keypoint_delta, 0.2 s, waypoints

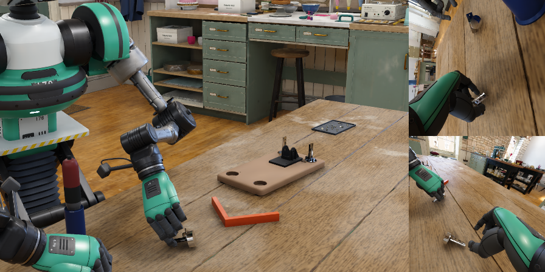R -197 516 820, 12 89 44, 98 -17 8, 15, tips 15 26 124, 15 68 126, 6 44 74, -10 40 66, -22 39 59. L -74 570 1066, 43 89 16, -2 -17 99, 13, tips 15 -27 124, 15 -66 125, 6 -43 74, -10 -40 66, -21 -39 59. Base. Camera 594, 0 31 95, 100 1 0

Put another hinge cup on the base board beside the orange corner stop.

R500499500496501499505500500t500500500i500500500m500500500r500500499l500500500 L501507499500502495499500504t500500500i500500500m499500500r500500500l500500500 B500499500
